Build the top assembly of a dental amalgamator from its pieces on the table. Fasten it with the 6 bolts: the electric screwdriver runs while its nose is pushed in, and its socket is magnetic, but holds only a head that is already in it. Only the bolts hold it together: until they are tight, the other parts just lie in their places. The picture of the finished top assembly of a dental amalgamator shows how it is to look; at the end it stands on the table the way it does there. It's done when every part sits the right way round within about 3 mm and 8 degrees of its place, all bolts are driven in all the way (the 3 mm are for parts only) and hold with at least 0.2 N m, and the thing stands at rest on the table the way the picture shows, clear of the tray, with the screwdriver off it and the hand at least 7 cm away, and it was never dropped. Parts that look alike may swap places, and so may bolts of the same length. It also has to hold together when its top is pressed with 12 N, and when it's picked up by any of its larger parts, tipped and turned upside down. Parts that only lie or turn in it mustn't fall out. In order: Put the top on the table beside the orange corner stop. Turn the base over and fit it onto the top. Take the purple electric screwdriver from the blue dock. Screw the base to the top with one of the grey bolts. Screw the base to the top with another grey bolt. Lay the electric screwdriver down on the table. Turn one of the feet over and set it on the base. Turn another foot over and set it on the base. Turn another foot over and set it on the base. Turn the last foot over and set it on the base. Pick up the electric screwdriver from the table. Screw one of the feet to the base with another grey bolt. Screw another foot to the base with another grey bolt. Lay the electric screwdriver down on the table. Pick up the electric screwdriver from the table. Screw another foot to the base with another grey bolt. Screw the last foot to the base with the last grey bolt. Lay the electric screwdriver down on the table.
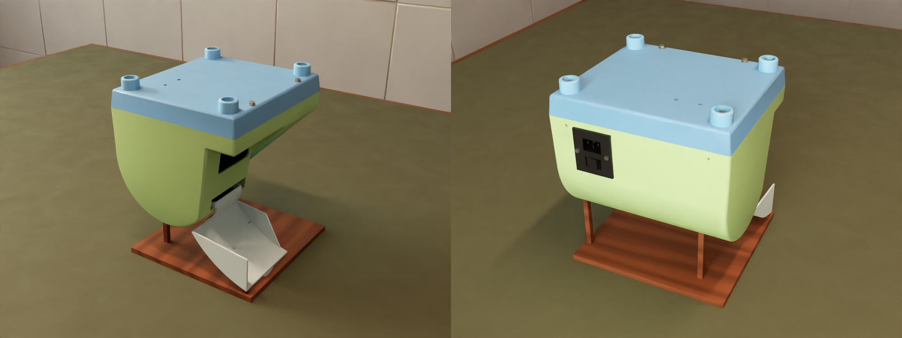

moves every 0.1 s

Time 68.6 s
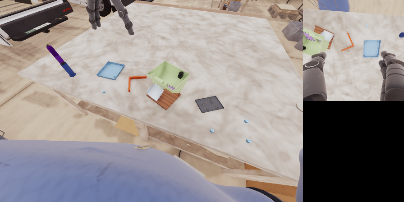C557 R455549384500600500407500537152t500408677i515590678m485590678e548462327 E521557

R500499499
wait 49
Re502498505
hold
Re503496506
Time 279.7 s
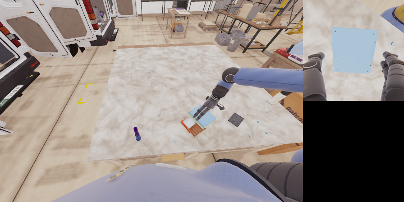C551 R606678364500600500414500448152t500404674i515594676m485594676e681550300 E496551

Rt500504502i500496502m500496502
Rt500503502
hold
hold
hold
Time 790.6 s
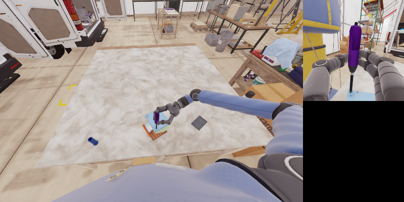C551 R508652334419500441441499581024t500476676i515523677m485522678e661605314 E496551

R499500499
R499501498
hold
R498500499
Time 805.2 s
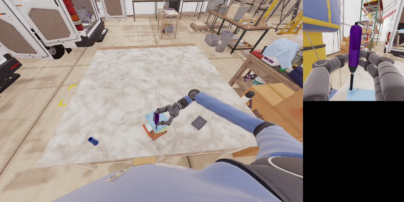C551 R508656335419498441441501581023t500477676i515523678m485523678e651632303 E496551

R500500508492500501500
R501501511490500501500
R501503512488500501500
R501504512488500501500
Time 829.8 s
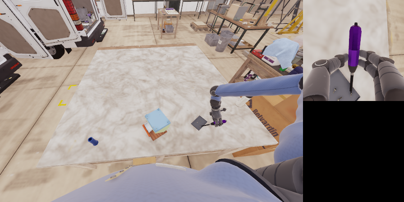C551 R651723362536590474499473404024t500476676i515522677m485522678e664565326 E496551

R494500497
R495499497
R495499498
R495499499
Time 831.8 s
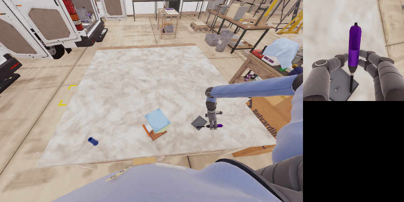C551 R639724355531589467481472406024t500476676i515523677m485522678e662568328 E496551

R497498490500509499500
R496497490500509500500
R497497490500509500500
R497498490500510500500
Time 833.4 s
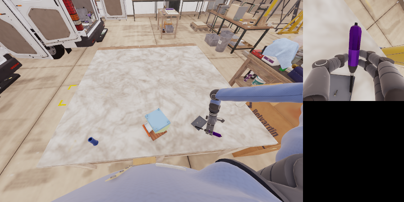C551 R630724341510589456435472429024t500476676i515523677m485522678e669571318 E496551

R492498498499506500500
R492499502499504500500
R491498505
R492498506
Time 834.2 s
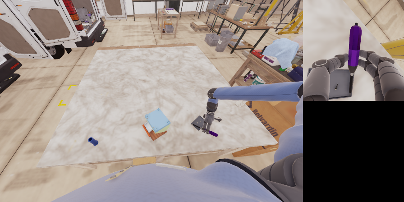C551 R625724344507589455430472434024t500476676i515523677m485522678e667572321 E496551

R498498501
R499498500497501502500e496500505
R500497500495502504500
hold
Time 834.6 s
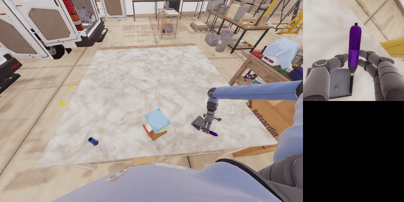C551 R624724345503587452430467436024t500476676i515523677m485522678e666573323 E496551

R499498500500500500500
R498498499505498496500
R498497497508496493500
R498496496508496492500
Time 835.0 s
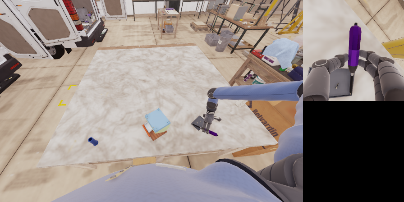C551 R624724345508590456431474433024t500476676i515523677m485522678e666572321 E496551

R499496496507497494500
R501495496504498497500
R504495495
R504495495
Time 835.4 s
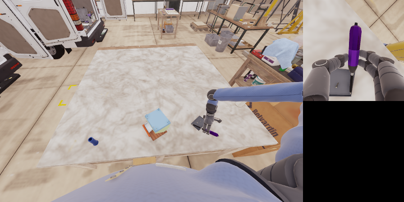C551 R625723344514592463431482430024t500476676i515523677m485522678e668571319 E496551

R504496496
hold
R500497499
R499497499
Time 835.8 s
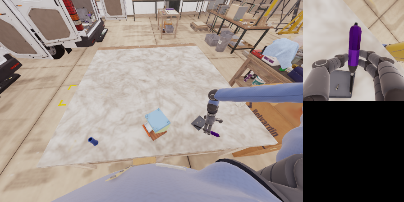C551 R626723343514592462431482430024t500476676i515523677m485522678e669570318 E496551

hold
hold
hold
hold
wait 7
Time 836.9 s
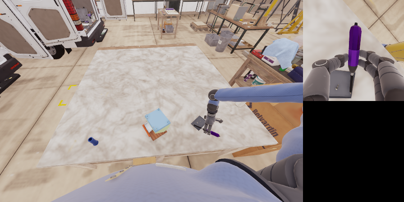C551 R627723343514592462431482430024t500476676i515523677m485522678e669570318 E496551

hold
hold
hold
hold
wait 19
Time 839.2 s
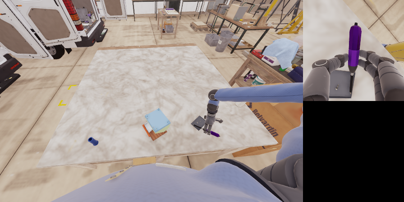C551 R627723343514592462431482430024t500476676i515523677m485522678e669570318 E496551

hold
hold
hold
hold
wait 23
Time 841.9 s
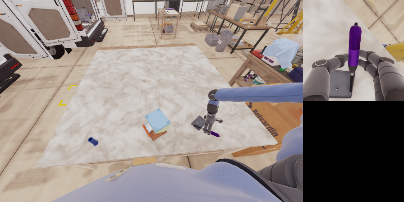C551 R627723343514592462431482430024t500476676i515523677m485522678e669570318 E496551

hold
hold
hold
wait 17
R499496499
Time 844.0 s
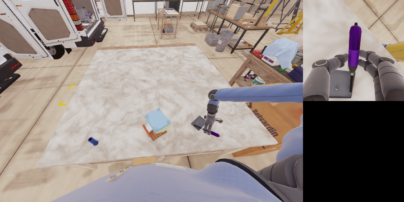C551 R627723343514592462431482430024t500476676i515523677m485522678e669570318 E496551

R499493500
R497487500499501500500
R493479501497503500500
R486471502495506500500e495491509
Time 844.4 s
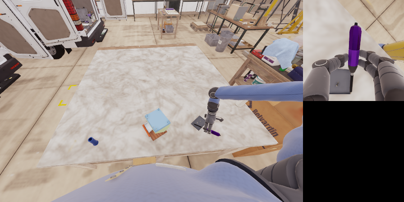C551 R625717343513591460429480432024t500476676i515523677m485522678e669569318 E496551

R479465505493508500500
R472462506490511501500e485486524
R467461507488513501500e479482531
R462460508487514501500e475478535
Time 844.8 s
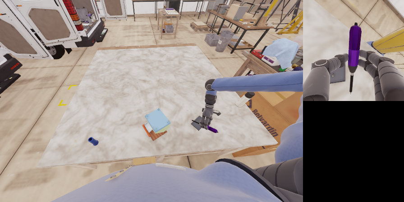C551 R613702345504584446420471448024t500476676i515523677m485522678e665563326 E496551

R460462507486514501500e472476536
R458463506486514501500e473481532
R457461507487514501500e473481529
R457462506487514501500e474484526
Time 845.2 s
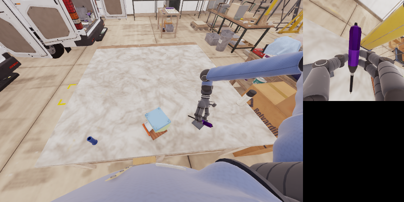C551 R595683348490573432412462471024t500476676i515523677m485522678e655550338 E496551

R456465507488514501500e473483527
R455470507488513501500e474489523
R455469508488513501500
R455469508488513502500e482497515
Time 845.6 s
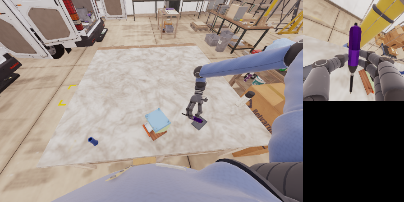C551 R576672351476561424409458495024t500476676i515523677m485522678e646547346 E496551

R454468508488513502500e482492514
R452471507488513501500
R451472507488513501500
R451471508488514502500e497515503
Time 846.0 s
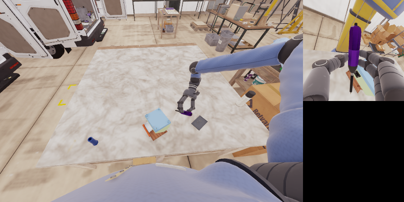C551 R556659355461547421411458519024t500476676i515523677m485522678e642546350 E496551

R451474507488514502500
R451475505488514502500
R451475505488515502500
R451477505487516502500
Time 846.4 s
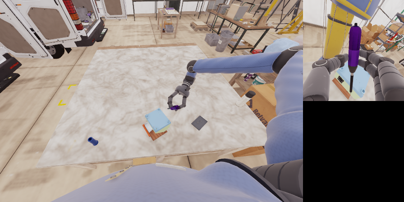C551 R535649359445533423418462543024t500476676i515523677m485522678e644557348 E496551

R453480505487516502500
R455483505487515502500
R457485505487516502500e513544479
R458487505487516502500e515537477
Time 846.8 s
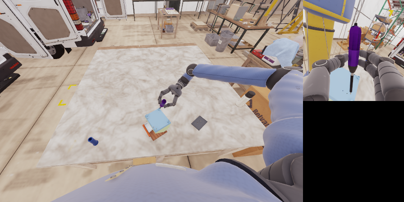C551 R518643361432521430427470562024t500476676i515523677m485522678e649575341 E496551

R457488504486518502500e516536474
R455490502484520502500e516540470
R460493502484521502500e514537470
R465501500485520502500
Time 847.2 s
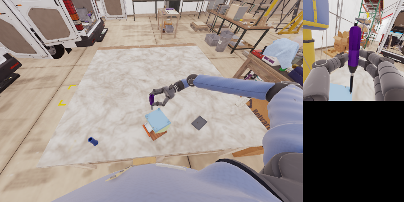C551 R499640364415505448448487584024t500476676i515523677m485522678e653589333 E496551

R472506499487517503500
R479512499489514502500e504536476
R486515499493510501500
R491516498496506501500m500476490
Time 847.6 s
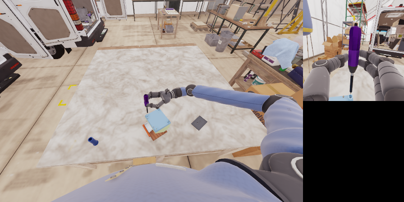C551 R491645364407497462462498593024t500476676i515523677m485522678e654603325 E496551

R495512498
R498507498
R499504499500501500500
R499501499500501500500
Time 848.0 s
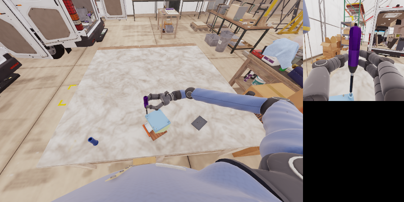C551 R490649364407497464464499593024t500476676i515523677m485522678e654606323 E496551

hold
hold
hold
hold
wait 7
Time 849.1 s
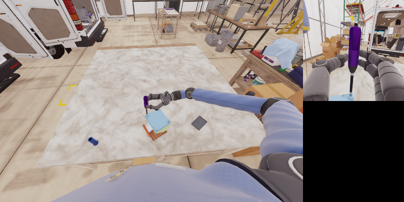C551 R490649364407496464464499593024t500476676i515523677m485522678e654606323 E496551

hold
hold
hold
hold
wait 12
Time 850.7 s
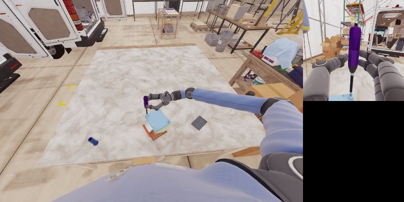C551 R490649364407496464464499593024t500476676i515523677m485522678e654606323 E496551

hold
hold
hold
hold
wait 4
